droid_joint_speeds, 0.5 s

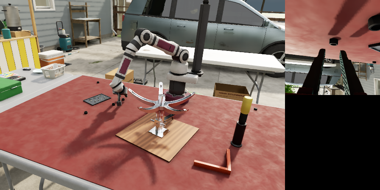R joints 36 59 94 -67 85 133, 160 -305 36, -77 -23 -60, 28 -96 0, 29. Camera 1217 218 557, -86 -32 -40, -36 93 3

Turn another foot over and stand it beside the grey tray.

[-0.12, -0.58, 0.21, 0.08, 0.34, -0.59, 0.64]
